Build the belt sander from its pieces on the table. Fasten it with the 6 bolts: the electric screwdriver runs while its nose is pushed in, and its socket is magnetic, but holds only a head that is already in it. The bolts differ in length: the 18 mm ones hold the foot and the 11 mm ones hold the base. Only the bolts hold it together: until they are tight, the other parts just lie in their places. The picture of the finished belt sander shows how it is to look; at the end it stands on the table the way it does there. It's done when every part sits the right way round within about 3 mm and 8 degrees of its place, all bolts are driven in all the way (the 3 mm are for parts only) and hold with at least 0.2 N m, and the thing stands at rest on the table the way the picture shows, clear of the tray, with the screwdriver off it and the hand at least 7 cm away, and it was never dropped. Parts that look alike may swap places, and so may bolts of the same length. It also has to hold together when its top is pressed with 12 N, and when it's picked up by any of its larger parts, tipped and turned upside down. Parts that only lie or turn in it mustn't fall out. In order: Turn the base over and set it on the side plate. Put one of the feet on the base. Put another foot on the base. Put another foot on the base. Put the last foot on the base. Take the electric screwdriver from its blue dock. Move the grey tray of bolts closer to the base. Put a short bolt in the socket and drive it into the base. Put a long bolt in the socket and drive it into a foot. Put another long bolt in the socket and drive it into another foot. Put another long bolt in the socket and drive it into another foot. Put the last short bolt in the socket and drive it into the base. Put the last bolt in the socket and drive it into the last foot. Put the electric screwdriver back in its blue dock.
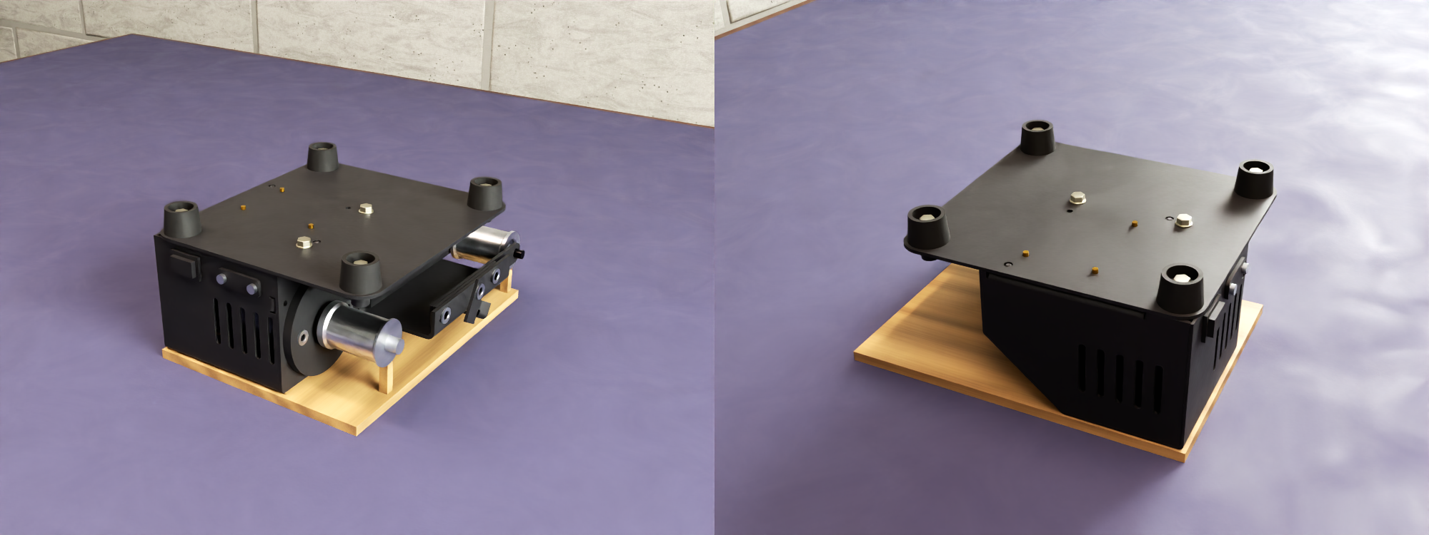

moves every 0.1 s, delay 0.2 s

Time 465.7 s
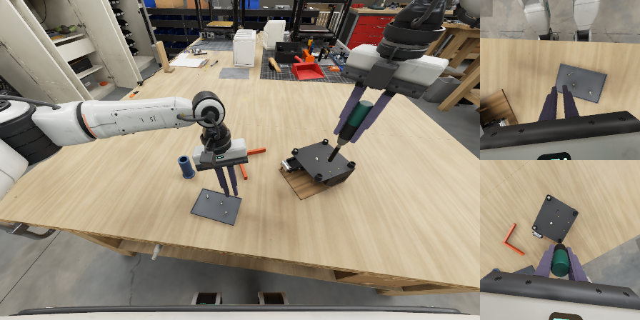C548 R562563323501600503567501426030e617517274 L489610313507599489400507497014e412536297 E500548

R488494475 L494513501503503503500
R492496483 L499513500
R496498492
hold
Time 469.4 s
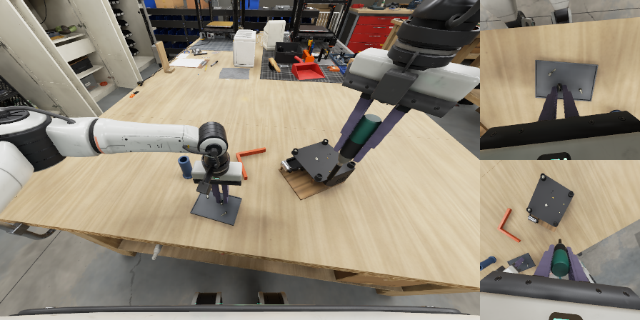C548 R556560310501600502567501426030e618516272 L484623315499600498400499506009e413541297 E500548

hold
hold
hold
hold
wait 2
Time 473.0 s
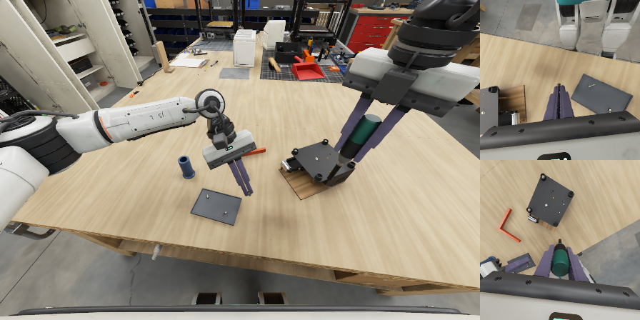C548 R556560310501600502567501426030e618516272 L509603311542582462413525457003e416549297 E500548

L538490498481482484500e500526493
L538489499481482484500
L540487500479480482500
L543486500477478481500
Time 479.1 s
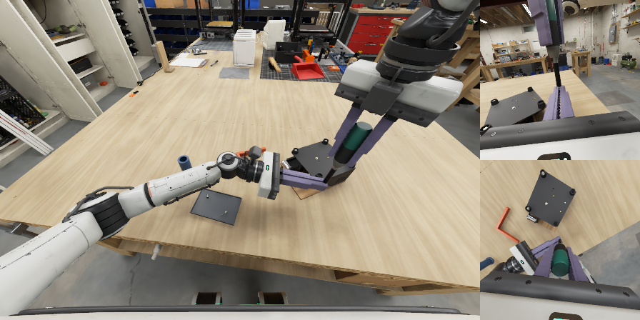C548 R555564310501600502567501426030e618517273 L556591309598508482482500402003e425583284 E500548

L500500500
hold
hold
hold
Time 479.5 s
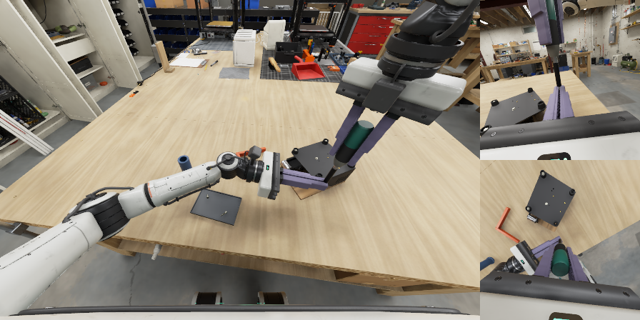C548 R555563310501600502567501426030e618517273 L556591309598507482482500402003e425583284 E500548

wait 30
L500500500500500500514
L500500500500500500511
hold
hold
hold
hold
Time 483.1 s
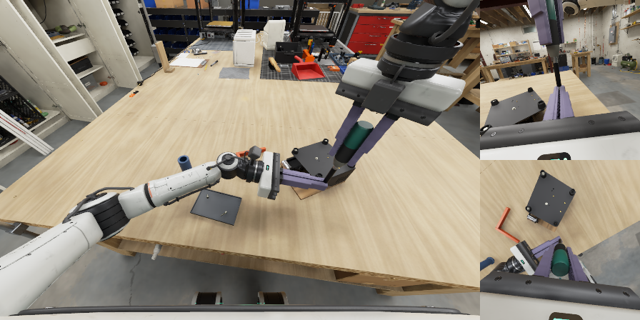C548 R555564310501600502567501426030e618517273 L556591309598508482482500402014e425583284 E500548

L498500500
R502497499 L490500502
R504495500 L481500503
R505494502 L477500504
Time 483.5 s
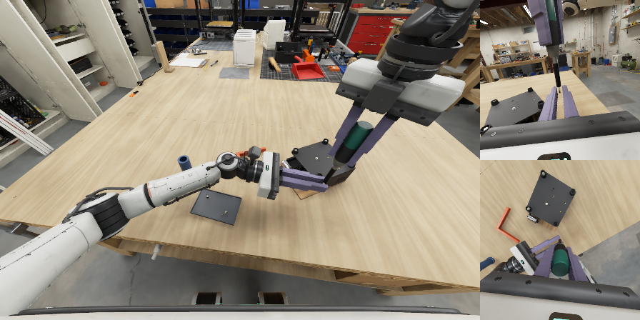C548 R555563310501600502567501426030e618517273 L553591310598508482482500402014e424583283 E500548

R506495507 L479500503
R507499521 L487500502
R507505532
R506512531
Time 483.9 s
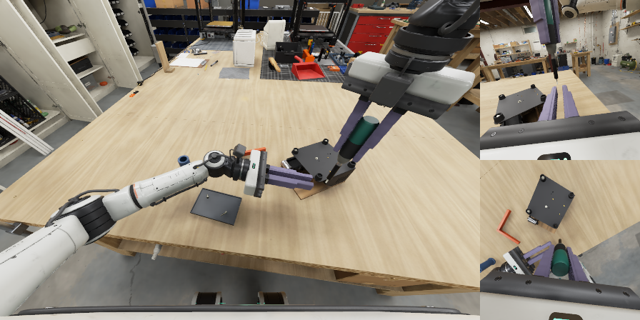C548 R558562314501600502567501426030e618517273 L546591311598508482482500402014e418583282 E500548

R505515523
R502514512
R500511504e501501500
R500506500
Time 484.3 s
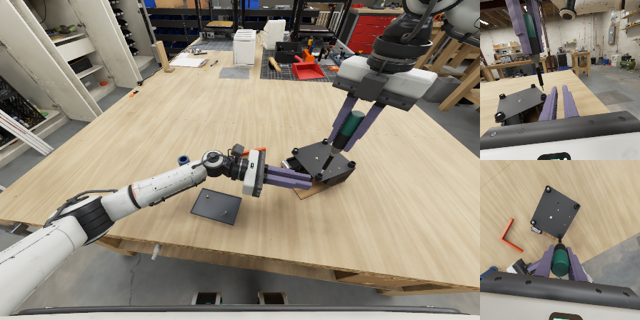C548 R560568324501600502567501426030e615520276 L546591311598507482482500402014e418583281 E500548

hold
hold
hold
hold
hold
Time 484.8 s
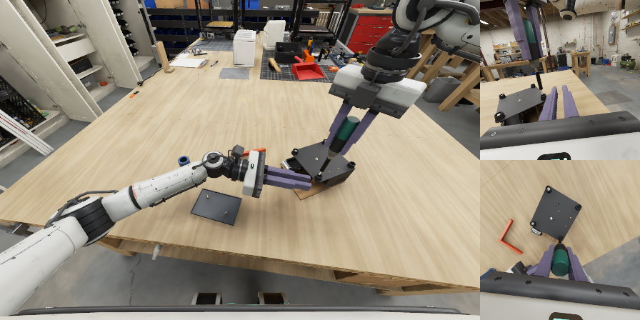C548 R560570324501600502567501426030e616520276 L546592311598507482482500402014e418583281 E500548

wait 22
R500500500
R501503499
R501505498
hold
hold
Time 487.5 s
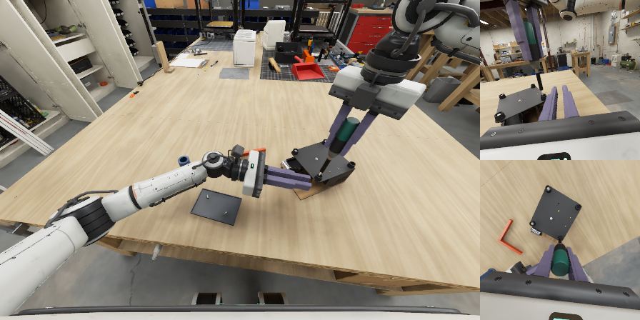C548 R560572324501600502567501426030e616521276 L546592311598507482482500402014e418583281 E500548

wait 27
R501499499
hold
R500499500
hold
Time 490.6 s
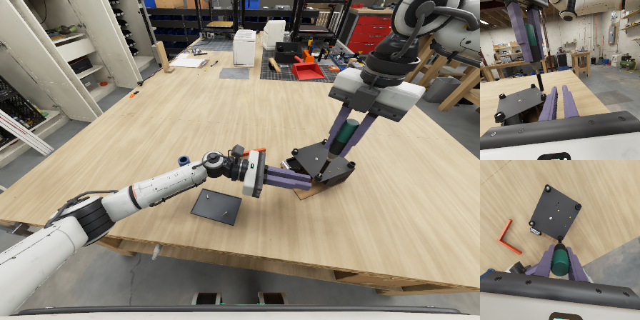C548 R560572324501600502567501426030e617521276 L546592311598507482482500402014e418583281 E500548

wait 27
R500500500 L500501500
R500504500 L500504500
R500507500e500507500 L500507500e499506502
R500505500 L500506500
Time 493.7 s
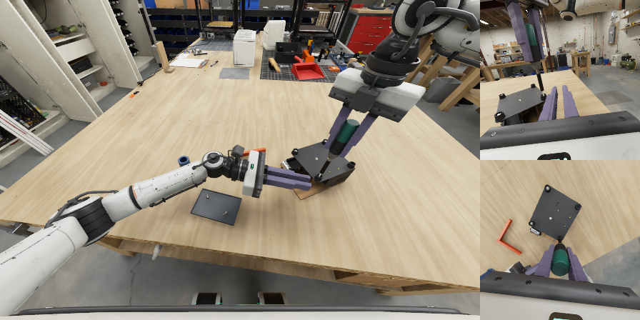C548 R560572324501600502567501426030e617521276 L546593311598508482482500402014e418583281 E500548

hold
hold
L500500499
hold
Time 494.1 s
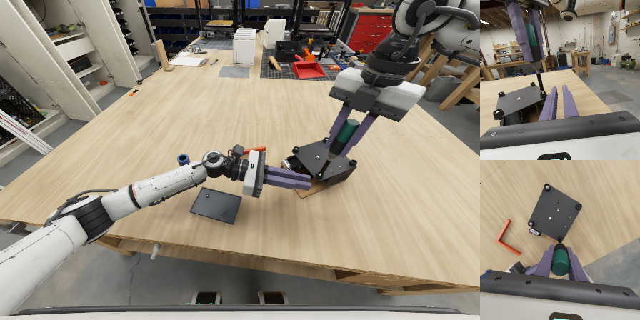C548 R560572324501600502567501426030e616521276 L546592311598507482482500402014e418583282 E500548

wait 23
R500499499
hold
R501499499
hold
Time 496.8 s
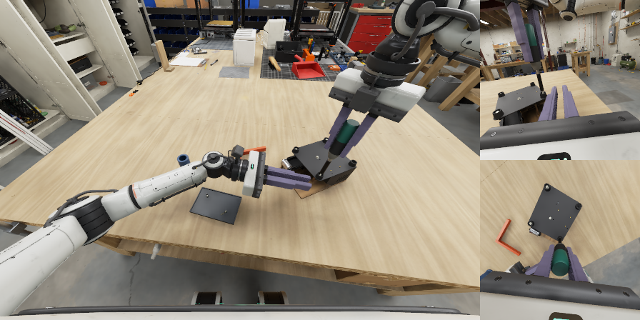C548 R560572324501600502567501426030e617521275 L546592311598507482482500402014e418583281 E500548

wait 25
R499499500
hold
hold
hold
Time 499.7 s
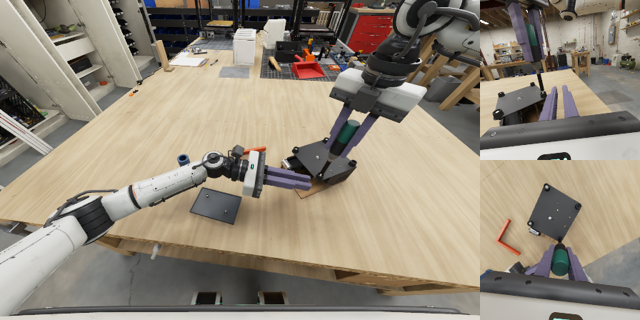C548 R560572323501600502567501426030e617521275 L546592311598507482482500402014e418583281 E500548

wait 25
R500499501
hold
R500500500
hold
hold
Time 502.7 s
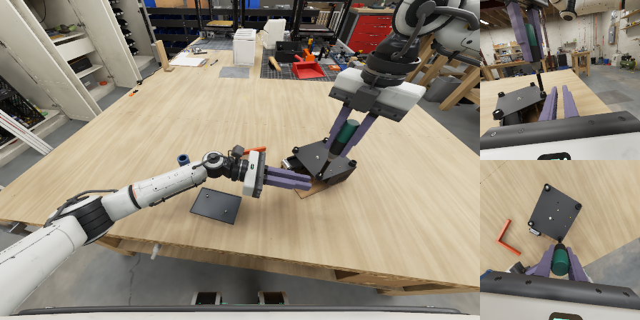C548 R560572324501600502567501426030e616521276 L546592311598507482482500402014e418583281 E500548

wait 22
R500501500 L500502500
R500505500 L500506500e500506500
R501505500 L500506500
hold
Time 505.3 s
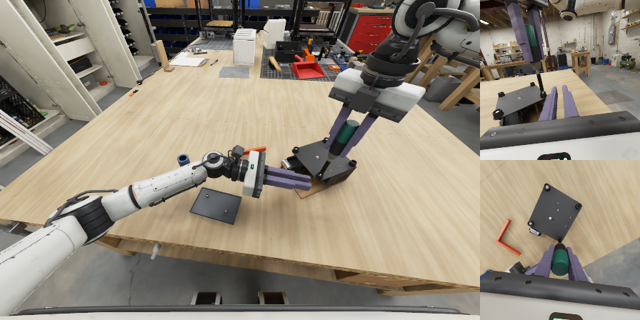C548 R560572324501600502567501426030e617521276 L546592311598507482482500402014e418583281 E500548

R500501500
hold
hold
hold
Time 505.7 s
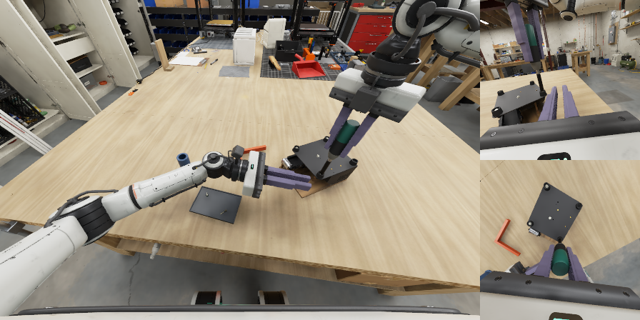C548 R560572324501600502567501426030e617521276 L546592311598507482482500402014e418583281 E500548

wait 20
R500502500
R500503500
R500504500
R500505500
hold
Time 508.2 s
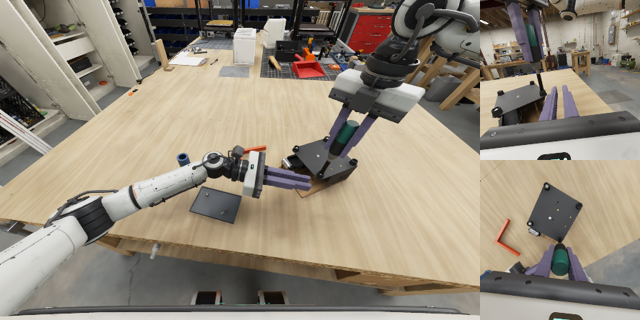C548 R560572324501600502567501426030e617521276 L546592311598507482482500402014e418583281 E500548

R501505500
hold
R500505500
R500505500
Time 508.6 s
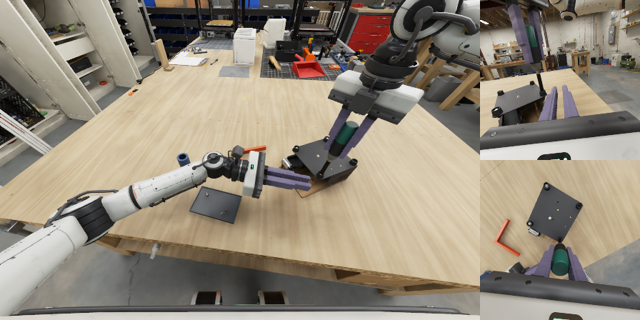C548 R560573324501600502567501426030e617521276 L546592311598507482482500402014e418583281 E500548

hold
R501506500
hold
hold
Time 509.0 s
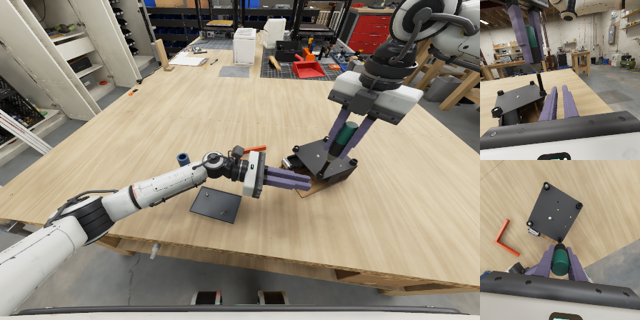C548 R560573324501600502567501426030e617521276 L546592311598507482482500402014e418583282 E500548

hold
R500506500
hold
hold
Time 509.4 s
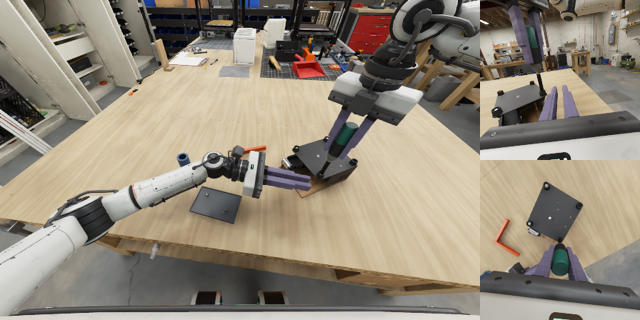C548 R560573324501600502567501426030e617522276 L546592311598507482482500402014e418583282 E500548

hold
hold
R501506500
hold
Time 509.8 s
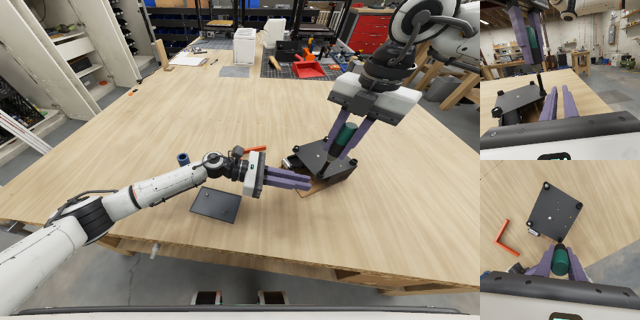C548 R560574324501600502567501426030e617522276 L546592311598507482482500402014e418583282 E500548

hold
R500506500
hold
hold
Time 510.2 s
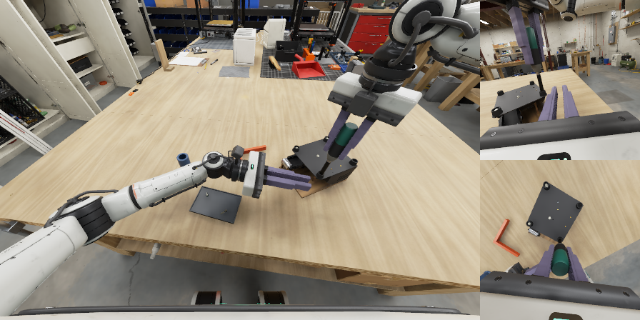C548 R560574324501600502567501426030e617522276 L546592311598507482482500402014e418583282 E500548

R500506500
hold
R501506500
hold
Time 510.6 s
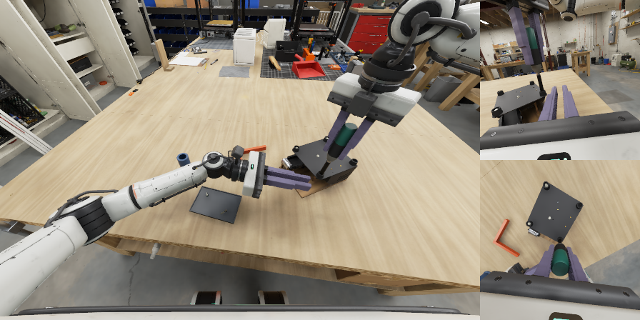C548 R560574324501600502567501426030e617522276 L546592311598507482482500402014e418583282 E500548

hold
R500506500
hold
R500506500
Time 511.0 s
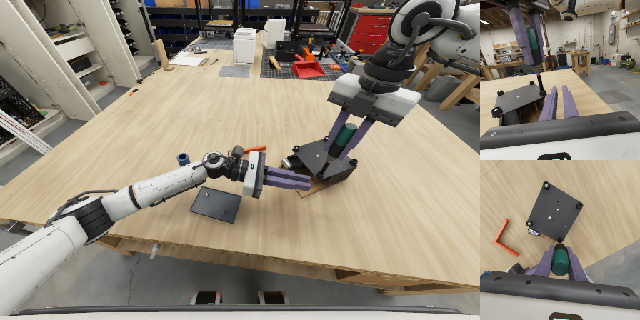C548 R560574324501600502567501426030e617522276 L546592311598507482482500402014e418583282 E500548

hold
hold
R501506500
hold
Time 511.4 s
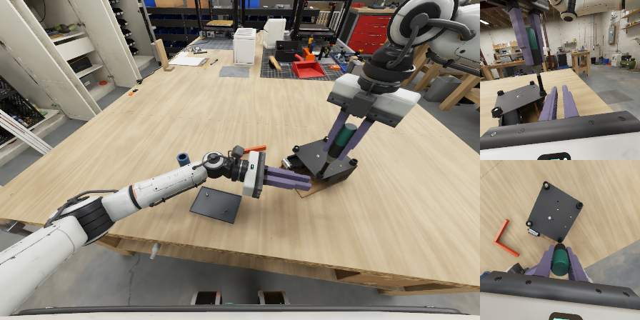C548 R560574324501600502567501426030e617522276 L546592311598507482482500402014e418583282 E500548

R500506500
R500506500
hold
hold
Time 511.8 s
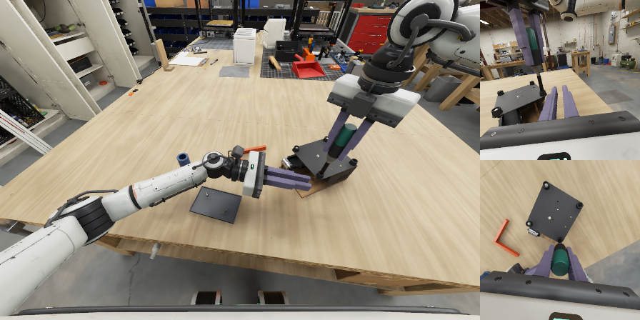C548 R560574324501600502567501426030e617522276 L546592311598507482482500402014e418583282 E500548

R501506500
hold
R500506500
R500506500
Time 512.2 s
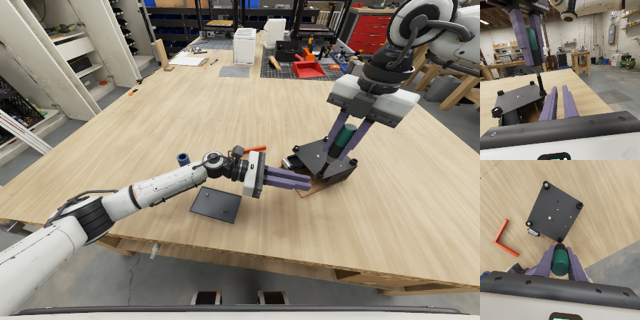C548 R561575324501600502567501426030e617522275 L546592311598507482482500402014e418583282 E500548

hold
hold
hold
R501507500
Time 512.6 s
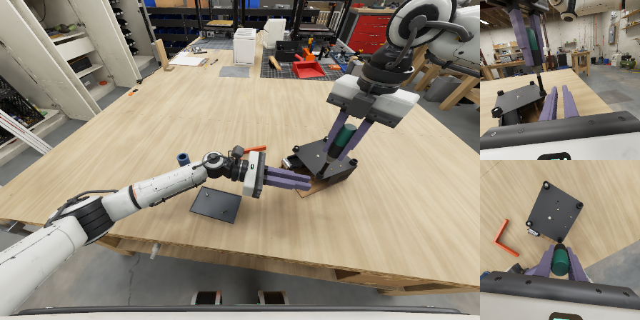C548 R560575324501600502567501426030e617522276 L546592311598507482482500402014e418583282 E500548

hold
hold
R500506500
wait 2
Re492559515
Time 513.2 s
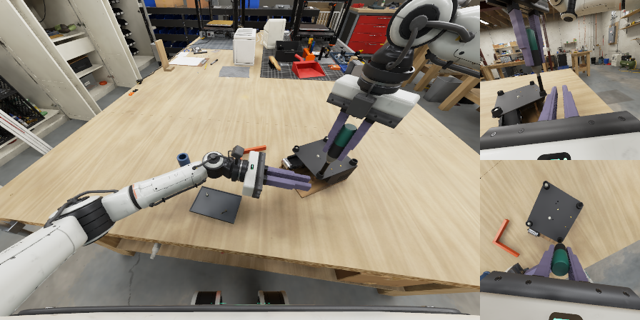C548 R560575324501600502567501426030e617522276 L546592311598507482482500402014e418583282 E500548

Le500502501
hold
hold
hold
